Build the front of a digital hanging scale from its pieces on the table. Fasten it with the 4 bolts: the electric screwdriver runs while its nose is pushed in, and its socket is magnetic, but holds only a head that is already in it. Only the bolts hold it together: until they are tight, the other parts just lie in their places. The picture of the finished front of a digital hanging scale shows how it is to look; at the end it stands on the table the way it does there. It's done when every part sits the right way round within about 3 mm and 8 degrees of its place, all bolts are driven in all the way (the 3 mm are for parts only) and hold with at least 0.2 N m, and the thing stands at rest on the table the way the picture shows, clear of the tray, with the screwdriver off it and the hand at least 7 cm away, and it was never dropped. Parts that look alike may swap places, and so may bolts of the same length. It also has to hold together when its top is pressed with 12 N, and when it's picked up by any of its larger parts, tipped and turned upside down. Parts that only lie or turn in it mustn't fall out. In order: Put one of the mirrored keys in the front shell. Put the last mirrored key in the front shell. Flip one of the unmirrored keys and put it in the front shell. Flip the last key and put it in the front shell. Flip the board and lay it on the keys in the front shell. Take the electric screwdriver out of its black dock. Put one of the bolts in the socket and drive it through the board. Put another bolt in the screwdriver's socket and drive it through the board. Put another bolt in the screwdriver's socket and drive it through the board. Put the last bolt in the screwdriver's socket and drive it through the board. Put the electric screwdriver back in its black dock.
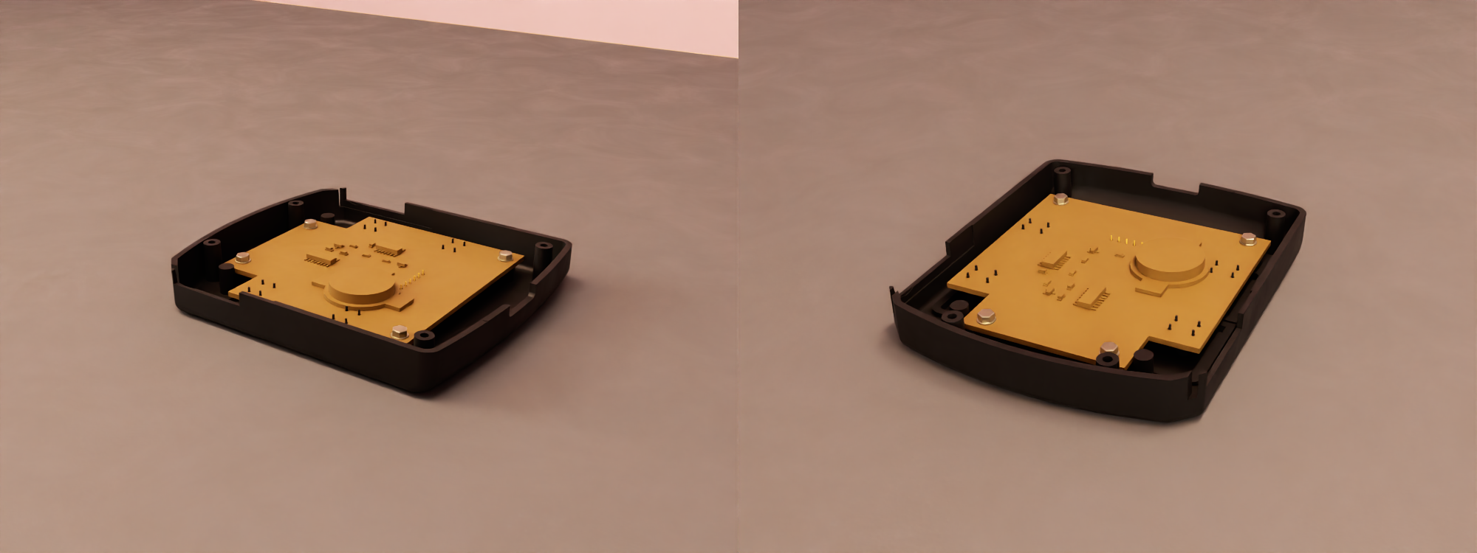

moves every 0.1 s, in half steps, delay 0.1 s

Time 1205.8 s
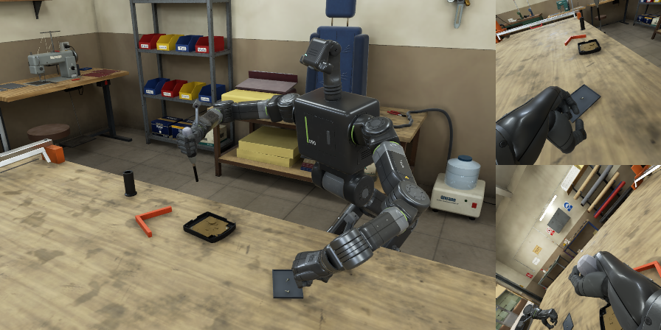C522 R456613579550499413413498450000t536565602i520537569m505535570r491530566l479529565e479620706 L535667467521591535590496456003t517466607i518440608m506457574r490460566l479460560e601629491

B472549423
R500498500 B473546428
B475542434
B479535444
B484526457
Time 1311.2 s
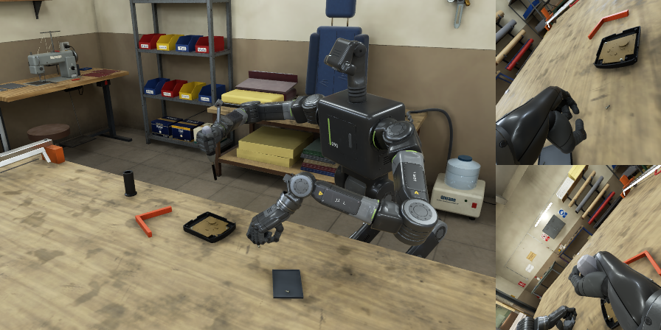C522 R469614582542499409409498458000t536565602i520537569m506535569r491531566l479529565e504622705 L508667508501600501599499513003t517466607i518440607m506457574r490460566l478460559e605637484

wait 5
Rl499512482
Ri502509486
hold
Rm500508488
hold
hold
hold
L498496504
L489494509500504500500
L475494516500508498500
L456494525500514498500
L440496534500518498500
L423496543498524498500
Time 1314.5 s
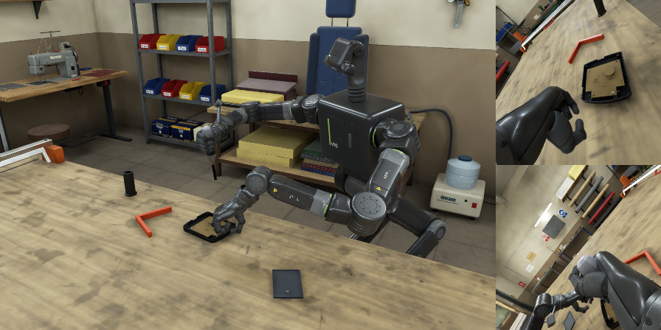C522 R469614582542499409409498458000t536565602i520537569m505535569r491531566l479529565e504622705 L481668524505600500599495485003t517466607i518440607m506457574r490460566l478460559e577637496

B500494508
Ri502509486 B500484520
B501473536
B502462550
B502453561
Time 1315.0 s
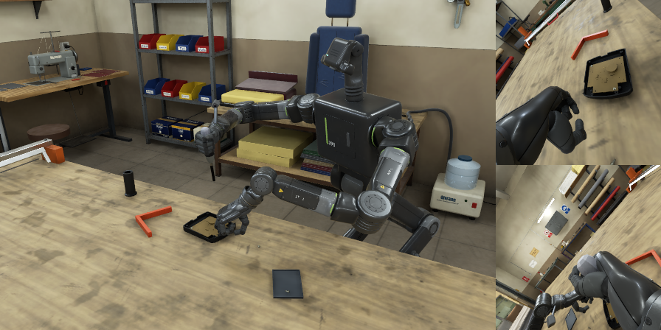C522 R469614578549499413413498451000t536565602i520537569m505535569r491531566l479529564e496622705 L484668521504600500600496492003t517466607i518440607m506457574r490460566l478460559e580637500

B502446569
B503443575
Rm500508489l498511482 B504440578
B504442575
B504445571
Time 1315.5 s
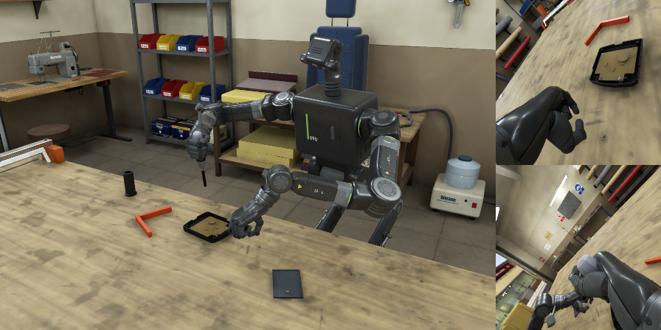C522 R466614568569499428428498431000t536565602i520537569m505535569r491530566l479529564e463622697 L496668517504600501598495518003t517466607i518440607m506457574r490460566l478460559e594637519

B503453562
B502461551
R508496499 B501471539
B500484522
hold
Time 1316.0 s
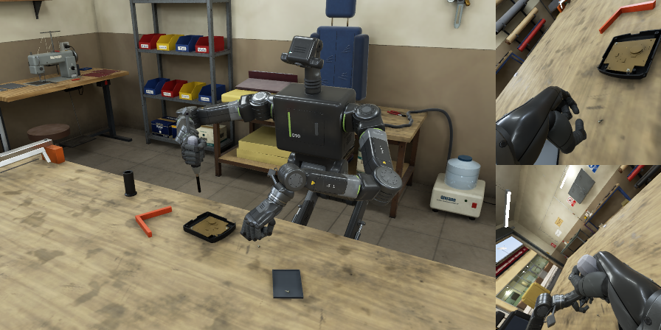C522 R465614560582499442442498418000t536565602i520537569m505535569r491530566l479529564e436622685 L504668515504600502593495536003t517466607i518440607m506457574r490460566l478460559e601637537

hold
hold
Rl499512483
hold
hold
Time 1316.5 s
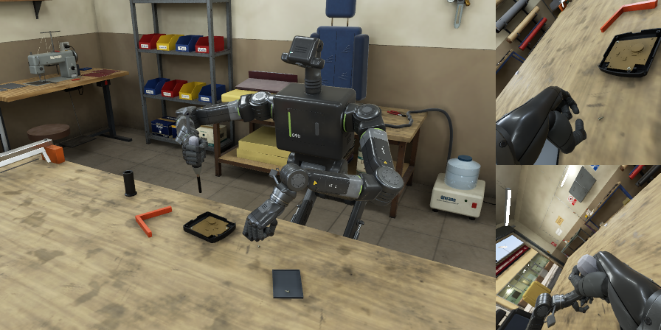C522 R466614559582499443443498418000t536565602i520537569m505535569r491530566l479529564e435622684 L505668515504600502593495536003t517466607i518440607m506457574r490460566l478460559e602637539

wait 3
Rt498505498
hold
Rl498512483
hold
hold
Rt498505496r499512486
L504500500
L506508502
L510516503
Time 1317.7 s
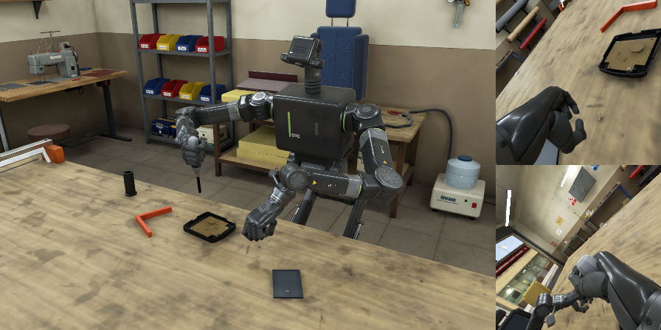C522 R466614560582499443443498418000t535565602i520537569m505535569r491531566l479529564e435622684 L505668515504600502593495536003t517466607i518440607m506457574r490460566l478460559e602637539

L514522501
L514522499500498500500
Rr498512486 L512522499
Ri501509486 L508516499
L506508498
